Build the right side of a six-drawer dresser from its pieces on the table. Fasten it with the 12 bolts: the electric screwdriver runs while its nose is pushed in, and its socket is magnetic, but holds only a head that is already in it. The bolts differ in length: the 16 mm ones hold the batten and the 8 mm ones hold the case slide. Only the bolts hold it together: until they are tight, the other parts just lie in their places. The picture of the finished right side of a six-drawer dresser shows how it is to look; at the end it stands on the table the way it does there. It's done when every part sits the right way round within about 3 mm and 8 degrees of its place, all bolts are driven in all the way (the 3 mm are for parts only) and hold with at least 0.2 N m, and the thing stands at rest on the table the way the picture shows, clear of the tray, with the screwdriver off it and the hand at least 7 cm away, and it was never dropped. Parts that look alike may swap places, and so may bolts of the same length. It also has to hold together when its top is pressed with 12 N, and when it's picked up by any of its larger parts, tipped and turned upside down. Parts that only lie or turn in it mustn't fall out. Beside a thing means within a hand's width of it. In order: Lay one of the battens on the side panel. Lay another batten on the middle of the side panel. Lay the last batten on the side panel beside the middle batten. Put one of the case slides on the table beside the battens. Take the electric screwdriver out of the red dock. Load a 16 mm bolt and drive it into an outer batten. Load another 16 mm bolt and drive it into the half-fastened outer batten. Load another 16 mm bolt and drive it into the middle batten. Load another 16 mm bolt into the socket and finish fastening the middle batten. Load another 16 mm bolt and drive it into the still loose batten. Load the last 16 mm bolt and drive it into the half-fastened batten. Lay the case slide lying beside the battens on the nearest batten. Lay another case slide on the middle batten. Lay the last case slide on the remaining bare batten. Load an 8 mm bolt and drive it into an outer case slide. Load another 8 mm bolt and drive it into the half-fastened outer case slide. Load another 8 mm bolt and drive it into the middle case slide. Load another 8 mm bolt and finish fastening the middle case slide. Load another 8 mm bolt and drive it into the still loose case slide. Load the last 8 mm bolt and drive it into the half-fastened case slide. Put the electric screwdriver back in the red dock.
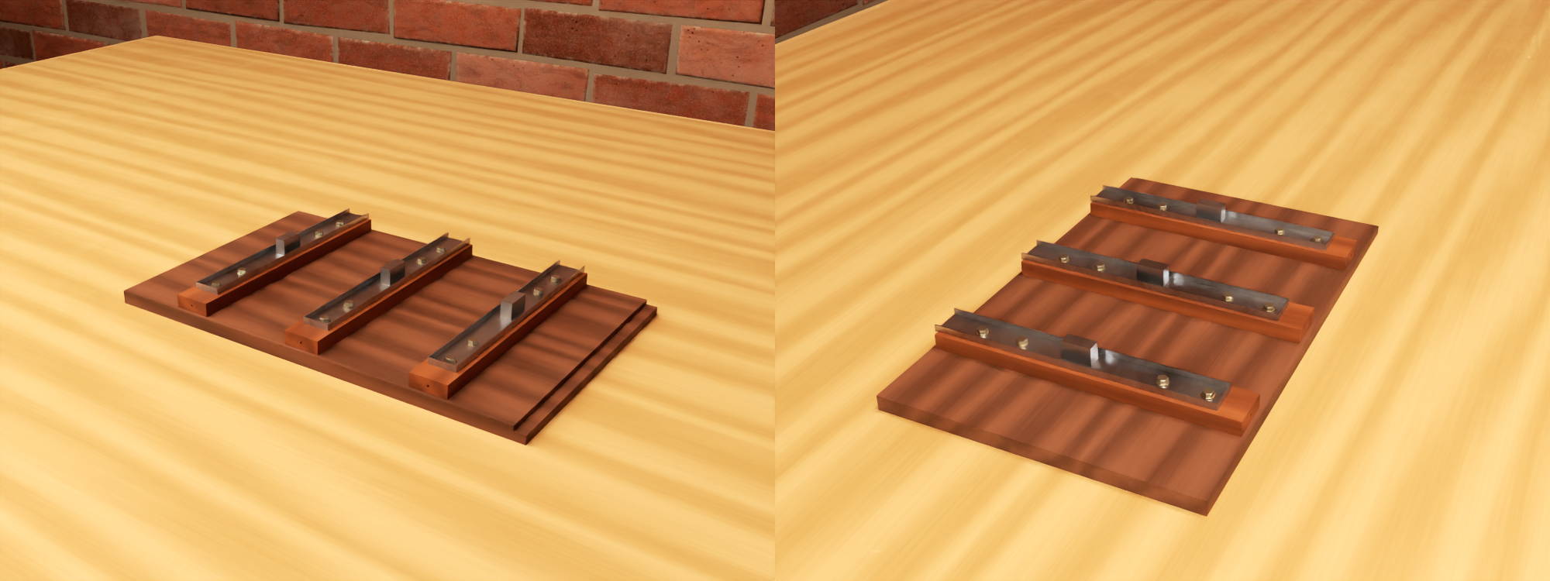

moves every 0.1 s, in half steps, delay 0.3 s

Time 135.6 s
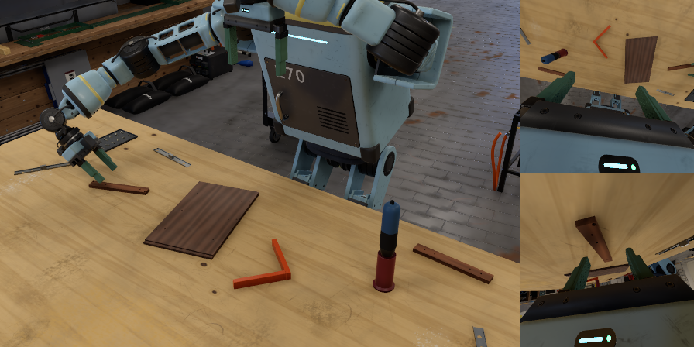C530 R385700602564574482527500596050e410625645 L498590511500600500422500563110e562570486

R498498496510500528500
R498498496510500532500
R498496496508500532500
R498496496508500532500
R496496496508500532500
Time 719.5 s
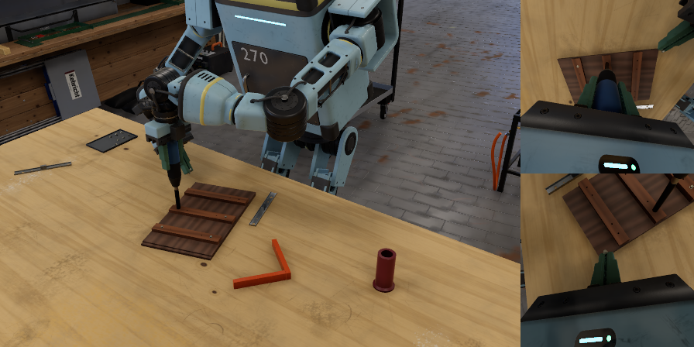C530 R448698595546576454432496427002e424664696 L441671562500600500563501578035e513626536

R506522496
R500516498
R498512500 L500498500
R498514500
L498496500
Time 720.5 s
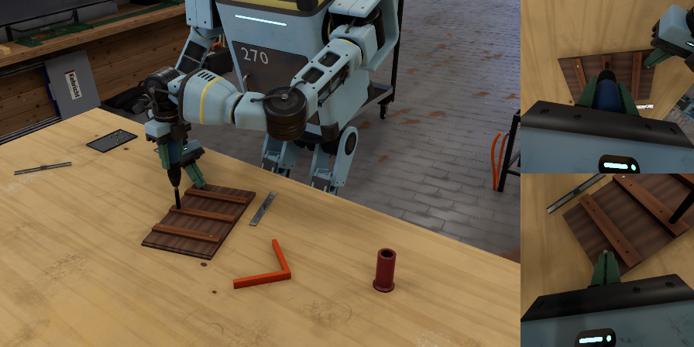C530 R455705590551570450430500428002e428667694 L441671562500600499563501578035e513625536

hold
hold
hold
hold
hold
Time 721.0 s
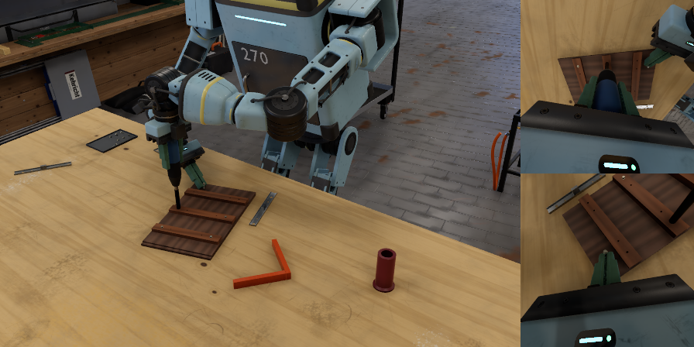C530 R455705590551570450430500428002e428667694 L441671562499600499563501578035e513625536

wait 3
L500496498
L498492498
L498490498
L500492500
L500494500
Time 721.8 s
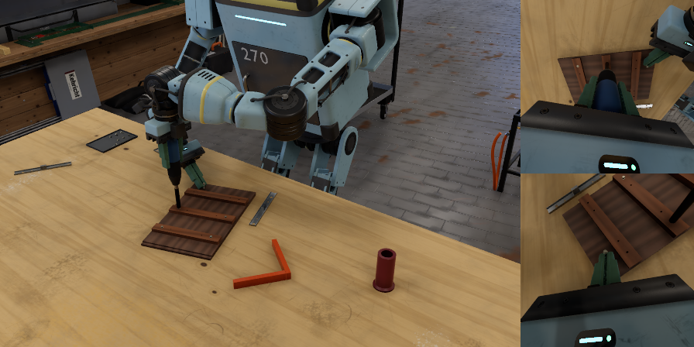C530 R455705590551570450430500428002e428667694 L441670563500600500563500578035e513625536

L500492500
L500492500
L500492500
hold
hold
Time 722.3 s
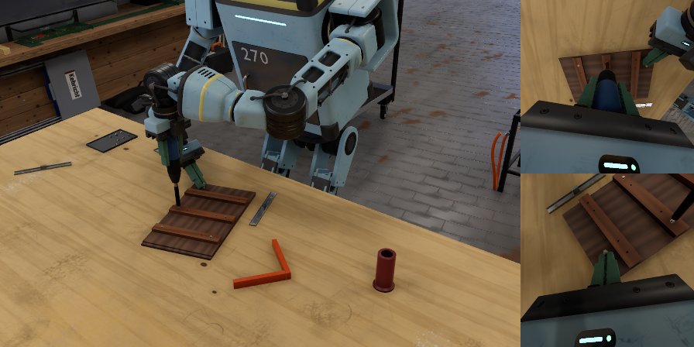C530 R455705590551570450430500428002e428667694 L441668563500600500563501578035e512624535

hold
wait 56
R498506498 L500490498
R496498498502498502500 L500480498500502500500
R496482486500494500500 L504466498500508500500e500474490
R496466470498490496500 L508454498500518500500e502456482
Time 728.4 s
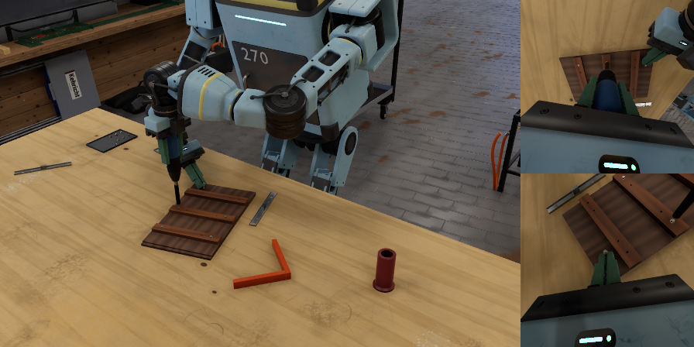C530 R455705590551570450430500428002e428668694 L441667563500600500563500578035e512624535

R495460452496484492500 L516440500500532500500e504446476
R493462438494478490500 L524434502500546500500e510436472
R489466426494474490500 L528438500500552498500e514440474
R487468416492474488500 L530440500500554498500e516436476
R491474424492476488500 L524460500500544498500e516452482
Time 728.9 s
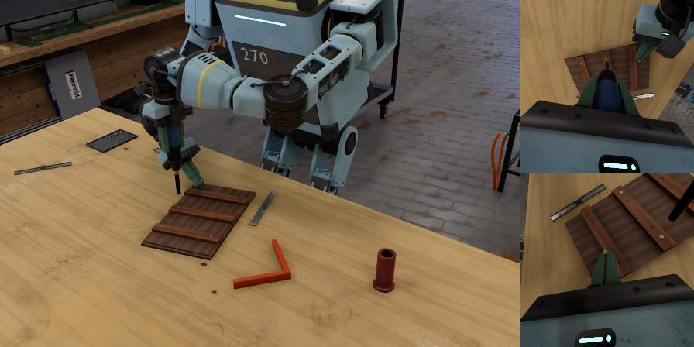C530 R454699583556568454436501423002e425668686 L443657562499600500573501568035e513616532

R493474436492480490500 L516472500500534500500
R497480456494486494500 L510488502502520500500
R496486474496492496500 L504498502
R496492488 L500502502500502500500
L500502500
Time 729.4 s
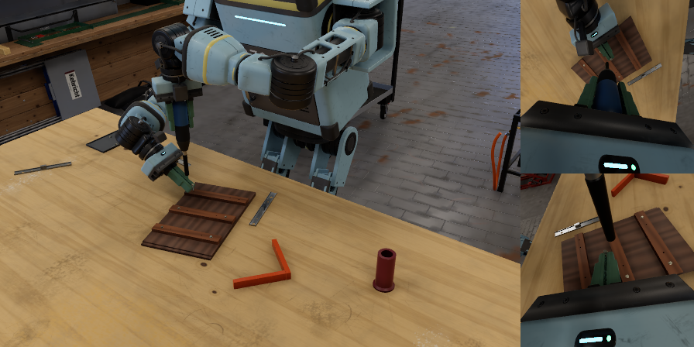C530 R451690562573558465457500410002e421664657 L450644562500600500596500529035e517602526

R500500500
L500500500
hold
hold
hold
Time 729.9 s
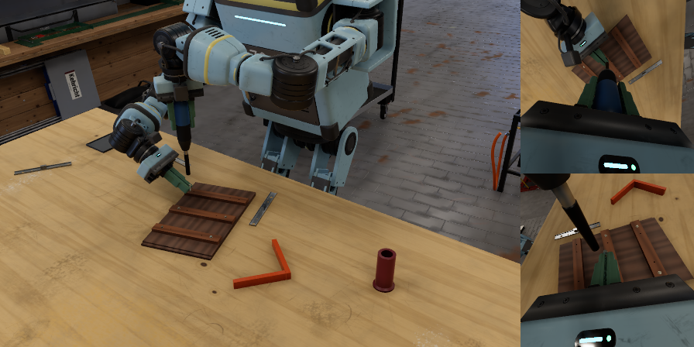C530 R450688560575557466459500409002e421663655 L450645563500600500596500527035e517603526

hold
hold
hold
R500500500500498500500
hold
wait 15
